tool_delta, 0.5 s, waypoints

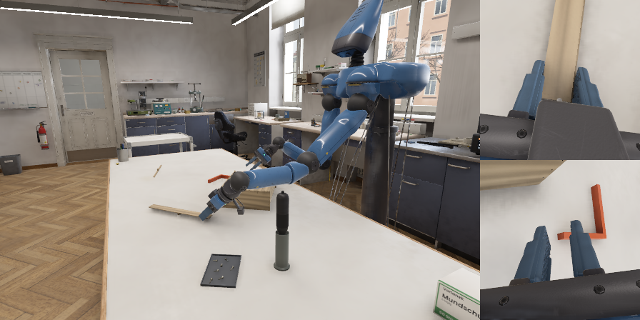R 47 413 1578, -78 57 -24, -62 -71 32, 26. L -151 479 1076, -64 71 29, 41 0 91, 36. Base. Camera 501, 0 23 97, 100 2 0

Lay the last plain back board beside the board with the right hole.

R500500500 L530500468500500500464 B500500500
